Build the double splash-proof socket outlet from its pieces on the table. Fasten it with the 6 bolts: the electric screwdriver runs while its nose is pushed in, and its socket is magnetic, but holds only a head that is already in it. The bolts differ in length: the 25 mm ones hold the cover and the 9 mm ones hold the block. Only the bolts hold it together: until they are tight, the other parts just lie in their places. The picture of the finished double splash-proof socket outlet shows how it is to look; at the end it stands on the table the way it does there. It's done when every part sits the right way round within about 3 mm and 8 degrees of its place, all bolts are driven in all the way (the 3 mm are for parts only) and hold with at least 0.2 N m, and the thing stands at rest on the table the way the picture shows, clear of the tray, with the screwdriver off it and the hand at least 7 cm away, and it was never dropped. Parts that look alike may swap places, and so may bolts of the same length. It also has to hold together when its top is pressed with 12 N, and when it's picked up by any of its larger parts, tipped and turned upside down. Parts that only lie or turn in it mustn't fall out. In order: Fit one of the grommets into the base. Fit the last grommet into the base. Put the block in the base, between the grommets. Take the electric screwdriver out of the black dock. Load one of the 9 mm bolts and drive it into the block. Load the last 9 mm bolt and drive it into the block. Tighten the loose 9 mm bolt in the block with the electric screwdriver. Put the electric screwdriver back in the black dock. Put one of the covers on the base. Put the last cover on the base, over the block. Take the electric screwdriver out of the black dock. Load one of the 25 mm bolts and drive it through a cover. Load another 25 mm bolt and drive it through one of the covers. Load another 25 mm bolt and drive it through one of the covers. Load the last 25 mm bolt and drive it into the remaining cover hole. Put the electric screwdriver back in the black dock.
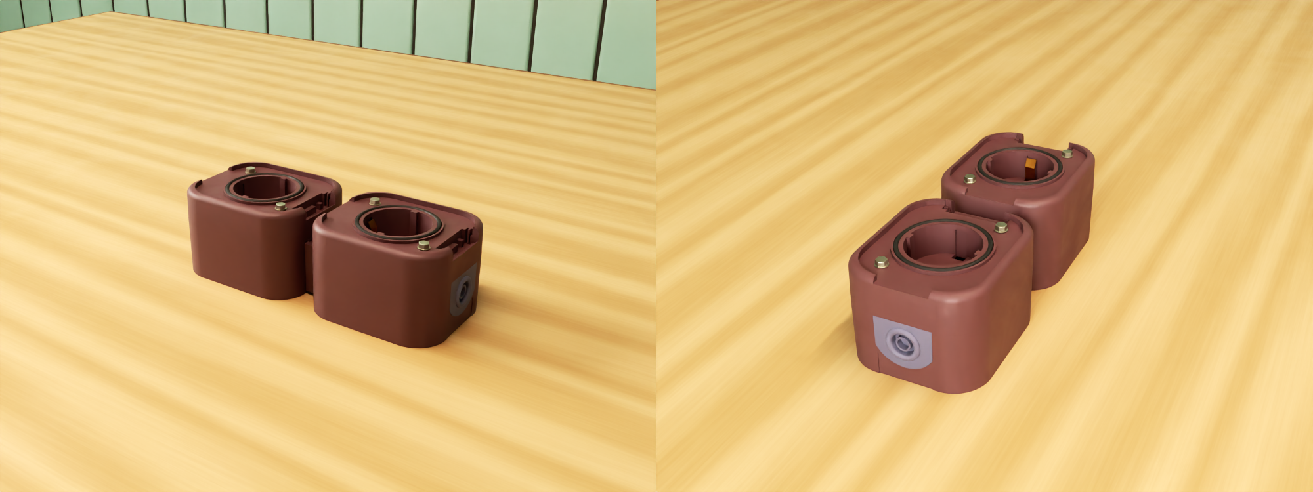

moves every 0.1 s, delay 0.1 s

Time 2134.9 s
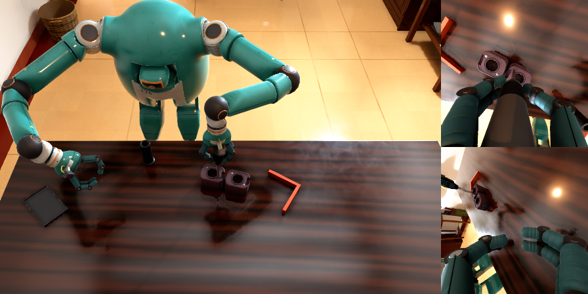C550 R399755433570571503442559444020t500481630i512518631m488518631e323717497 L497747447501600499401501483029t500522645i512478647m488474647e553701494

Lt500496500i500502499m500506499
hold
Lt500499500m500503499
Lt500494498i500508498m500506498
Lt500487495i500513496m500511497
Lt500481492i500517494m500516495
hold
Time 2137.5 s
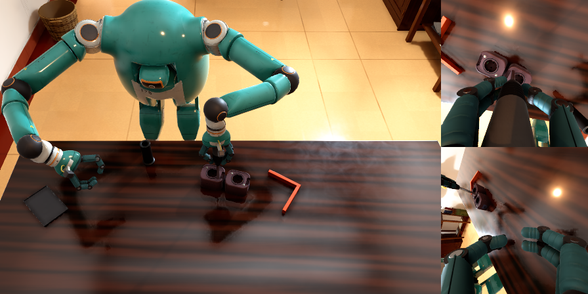C550 R399755433570571503442559444020t500481630i512518631m488518631e323718497 L497748447501600498401501483023t500519644i512480646m488477647e553702494

hold
L502520501
hold
hold
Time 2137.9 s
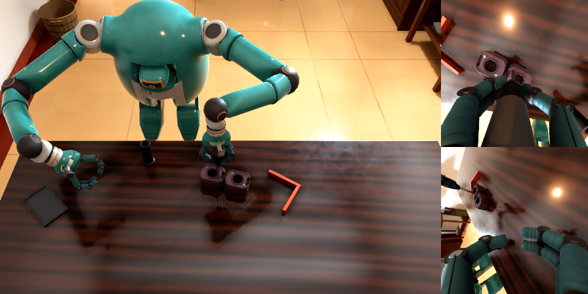C550 R399755433570571503442559444020t500481630i512518631m488518631e323718497 L497749447501600498401501483023t500519644i512480646m488477647e553702494

hold
hold
L502520501
hold
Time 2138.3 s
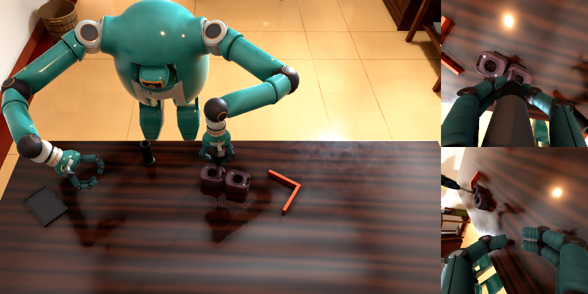C550 R399755433570571503442559444020t500481630i512518631m488518631e323718497 L497749447501600498401501483023t500519644i512480646m488477647e553702494

hold
L502520501
hold
L502520501
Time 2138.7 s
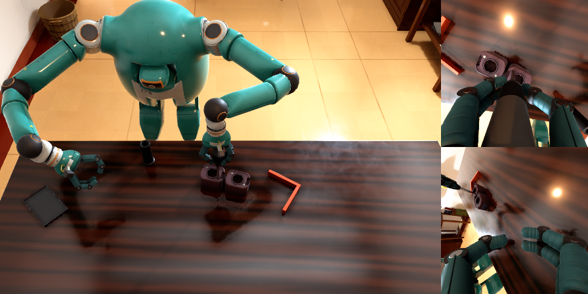C550 R399754433570571503442559444020t500481630i512518631m488518631e323717497 L497749447501600498401501483023t500519644i512480647m488477647e553702494

hold
L502520501
L502521501
hold
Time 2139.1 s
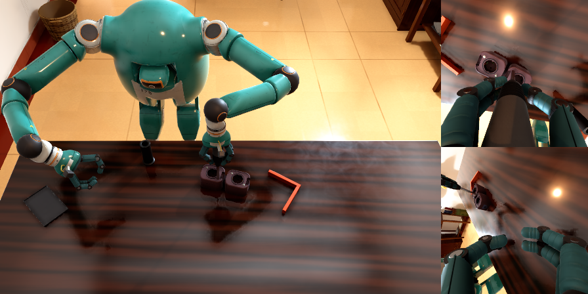C550 R399754433570571503442559444020t500481630i512518631m488518631e323717497 L497749447501600498401501483023t500519644i512480647m488477647e553702494

hold
hold
L502520501502500500500
L502521501
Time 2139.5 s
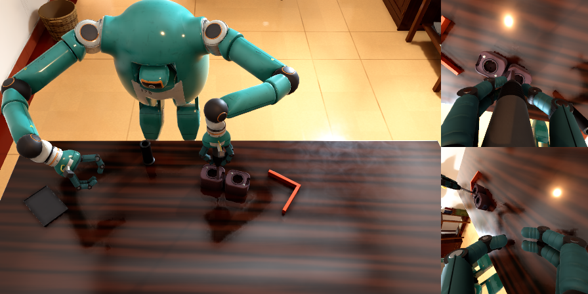C550 R399754433570571503442559444020t500481630i512518631m488518631e323717497 L497749447501600498401500483023t500518644i512480647m488477647e553702494

hold
hold
hold
hold
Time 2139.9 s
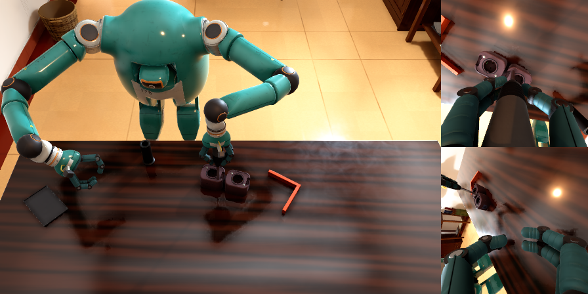C550 R399754433570571503442559444020t500481630i512518631m488518631e323717497 L496749447501600498401500483023t500518644i512480647m488477647e553703494

hold
hold
L502521501
hold
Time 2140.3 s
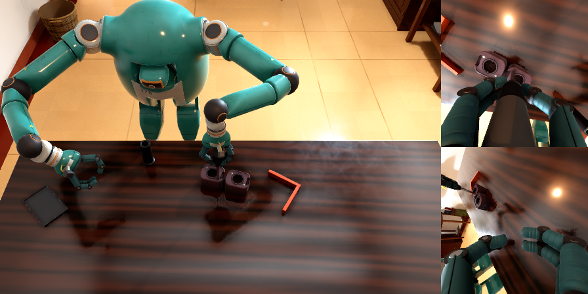C550 R399754433570571503442559444020t500481630i512518631m488518631e323717497 L496750447501600498401500483023t500518644i512480647m488477647e553703494

hold
hold
hold
hold
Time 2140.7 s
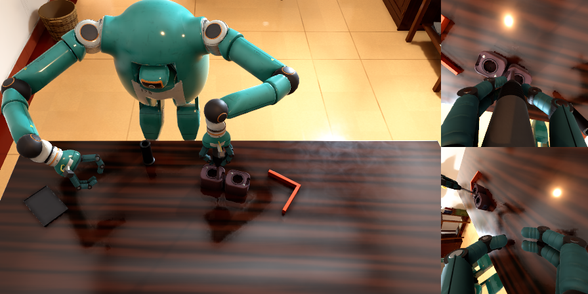C550 R399754433570571503442559444020t500481630i512518631m488518631e323717497 L496750447501600498402500483023t500518644i512480647m488476647e553703494

hold
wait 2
Le499526502
hold
L502519501
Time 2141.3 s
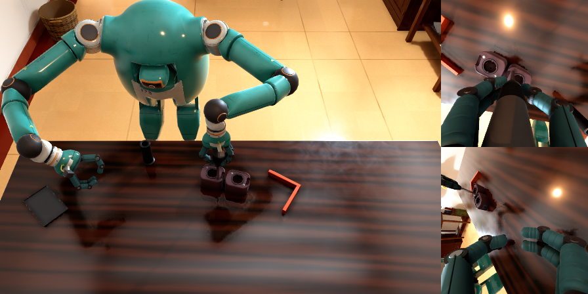C550 R399754433570571503442559444020t500481630i512518631m488518631e323717497 L496750447501600498401500483023t500518644i512480647m488476647e553706494

L502515502
L502510502
L502507502
L502505502e502496501
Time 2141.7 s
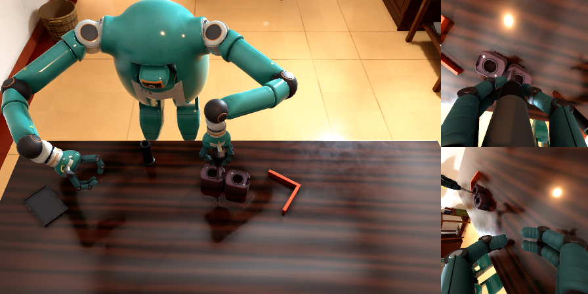C550 R399755433570571503442559444020t500481630i512518631m488518631e323717497 L497749447501600499401500483023t500519644i512480647m488477647e553707494

hold
L501505501i500516494
hold
hold
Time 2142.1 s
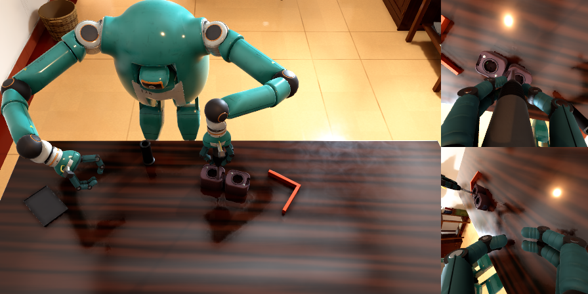C550 R399754433570571503442559444020t500481630i512518631m488518631e322717497 L497749447500600499401500483023t500519645i512480647m488477647e553706494

hold
hold
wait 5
L501502501
L501499501502500500500
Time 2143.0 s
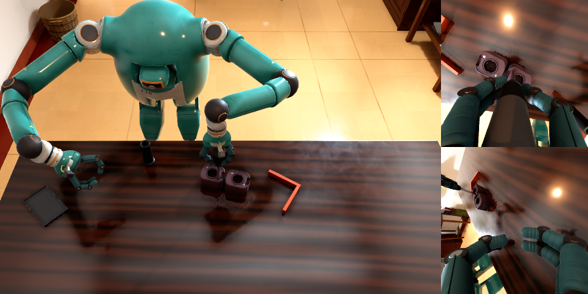C550 R399754433570571503442559444020t500481630i512518631m488518631e322717497 L497749447500600499401500483023t500519645i512480647m488477647e553705494

L506500501502500504500
L511502501502500509500
L516504501502500513500
L519505500503500516500
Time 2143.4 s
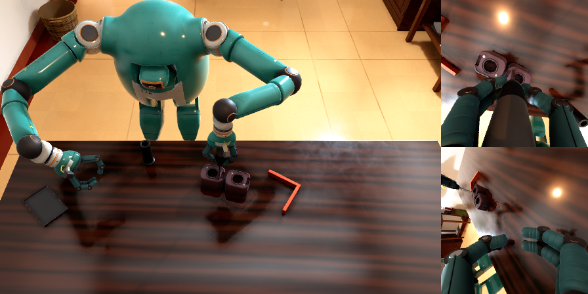C550 R399754433570571503442559444020t500481630i512518631m488518631e322717497 L500748447491600500402491483023t500519645i512480647m488477647e556705497

L520506499503500517500
L520507499503501516500
L518507500502501515500
L516507500502500513500m500515495
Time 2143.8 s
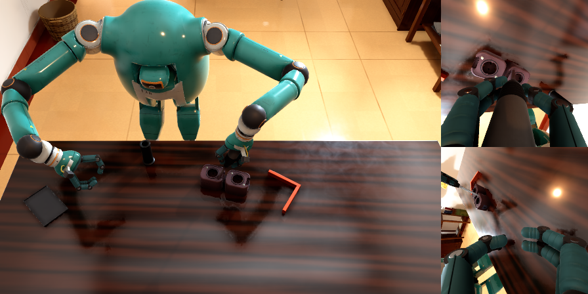C550 R399754433570571503442559444020t500481630i512518631m488518631e322717497 L507750446467594502407468483023t500519645i512480647m488477647e564706507

L510504500502500508500
L504501501502500503500
L501497501
L500495501
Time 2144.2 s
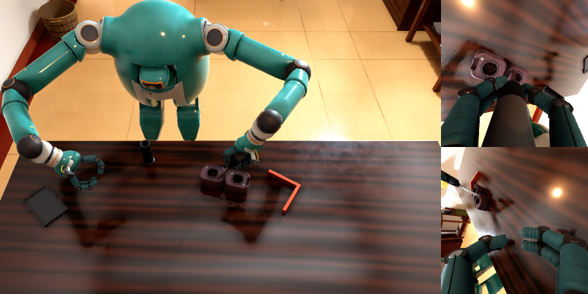C550 R399755433570571503442559444020t500481630i512518631m488518631e322718497 L510751446457590503411458482023t500519645i512480647m488477647e566708512

L500495501
hold
hold
hold
hold
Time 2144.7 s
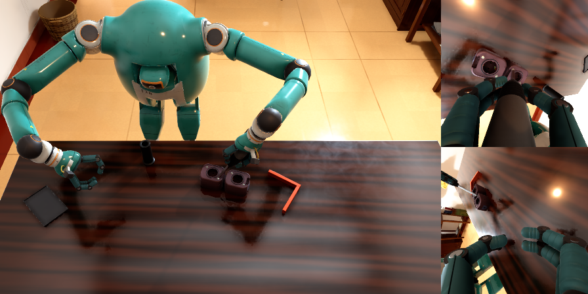C550 R399754433570571503442559444020t500481630i512518631m488518631e322717497 L510749447457590504411459482024t500519645i512480647m488477647e566707511

hold
hold
hold
hold
hold
hold
hold
hold
hold
hold
hold
hold
hold
hold
hold
hold
hold
hold
hold
hold
hold
hold
hold
hold
hold
hold
hold
hold
hold
hold
hold
hold
hold
hold
hold
hold
hold
hold
hold
hold
hold
hold
hold
hold
hold
hold
hold
hold
hold
hold
hold
hold
hold
hold
hold
hold
hold
hold
hold
hold
hold
hold
hold
hold
hold
hold
hold
hold
hold
hold
hold
hold
hold
hold
hold
hold
hold
hold
hold
hold
hold
hold
hold
hold
hold
hold
hold
hold
hold
hold
hold
hold
hold
hold
hold
hold
hold
hold
hold
hold
hold
hold
hold
hold
hold
hold
hold
hold
hold
hold
hold
hold
hold
hold
hold
hold
hold
hold
hold
hold
hold
hold
hold
hold
hold
hold
hold
hold
hold
hold
hold
hold
hold
hold
hold
hold
hold
Lm500516494
hold
hold
hold
hold
hold
hold
hold
hold
hold
hold
hold
hold
hold
hold
hold
hold
hold
hold
hold
hold
hold
hold
hold
hold
hold
hold
hold
hold
hold
hold
hold
hold
hold
hold
hold
hold
hold
hold
hold
hold
hold
hold
hold
hold
hold
hold
hold
hold
hold
hold
hold
hold
hold
hold
hold
hold
hold
hold
hold
hold
hold
hold
hold
hold
hold
hold
hold
hold
hold
hold
hold
hold
hold
hold
hold
hold
hold
hold
hold
hold
hold
hold
hold
hold
hold
hold
hold
hold
hold
hold
hold
hold
hold
hold
hold
hold
hold
hold
hold
hold
hold
hold
hold
hold
Li500515494
hold
hold
hold
hold
hold
hold
hold
hold
hold
hold
hold
hold
hold
hold
hold
hold
hold
hold
hold
hold
hold
hold
hold
hold
hold
hold
hold
hold
hold
hold
hold
hold
hold
hold
hold
hold
hold
hold
hold
hold
hold
hold
hold
hold
hold
hold
hold
hold
hold
hold
hold
hold
hold
hold
hold
hold
hold
hold
hold
hold
hold
hold
hold
hold
hold
hold
hold
hold
hold
hold
hold
hold
hold
hold
hold
hold
hold
hold
hold
hold
hold
hold
hold
hold
hold
hold
hold
hold
hold
hold
hold
hold
hold
hold
hold
hold
hold
hold
hold
hold
hold
hold
hold
hold
hold
hold
hold
hold
hold
hold
hold
hold
hold
hold
hold
hold
hold
hold
hold
hold
hold
hold
hold
hold
hold
hold
hold
hold
hold
hold
hold
hold
hold
hold
hold
hold
hold
hold
hold
hold
hold
hold
hold
hold
hold
hold
hold
hold
hold
hold
hold
hold
hold
hold
hold
hold
hold
hold
hold
hold
hold
hold
hold
hold
hold
hold
hold
hold
hold
hold
hold
hold
hold
hold
hold
hold
hold
hold
hold
hold
Li500515495
hold
hold
hold
hold
hold
hold
hold
hold
hold
hold
hold
hold
hold
hold
hold
hold
hold
hold
hold
hold
hold
Li500516494
hold
hold
hold
hold
hold
hold
hold
hold
hold
hold
hold
hold
hold
hold
hold
hold
hold
hold
hold
hold
hold
hold
hold
hold
hold
hold
hold
Lt500483493
hold
hold
hold
hold
hold
hold
hold
hold
hold
hold
hold
hold
hold
hold
hold
hold
hold
hold
hold
hold
hold
hold
hold
hold
hold
hold
hold
hold
hold
hold
hold
hold
hold
hold
hold
hold
hold
hold
hold
hold
hold
hold
hold
hold
hold
hold
hold
hold
hold
hold
hold
Li500516493
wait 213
L500495500
L500489500
L497479502502495499500
